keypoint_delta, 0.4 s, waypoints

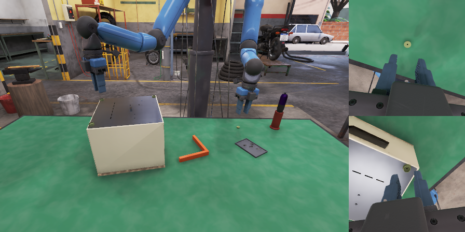R -303 239 702, 1 100 0, -73 0 68, 26. L 349 392 815, -4 100 1, -97 -4 -23, 34. Base. Camera 492, 0 46 89, 100 -1 0

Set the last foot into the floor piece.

R500500500 L490509499511503495512498494 B500500500
